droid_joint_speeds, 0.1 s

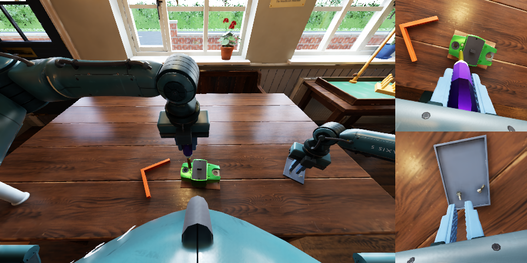R joints 93 73 -117 101 -94 66 60, 407 -408 48, 0 0 -100, -52 -85 0, 14. L joints 101 23 -87 118 92 -93 97, 362 30 251, 17 0 -99, 2 -100 0, 28. Torso joints 367. Base. Head 0 43. Camera 112 0 541, 73 0 -68, 0 -100 0

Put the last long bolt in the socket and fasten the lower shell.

[0.00, 0.00, 0.00, 0.00, 0.00, 0.00, 0.00, 0.88, -0.06, 0.00, -0.05, -0.01, -0.08, 0.04, -0.02, 0.99, 0.000, 0.000, 0.000, 0.00, 0.00, 0.00]
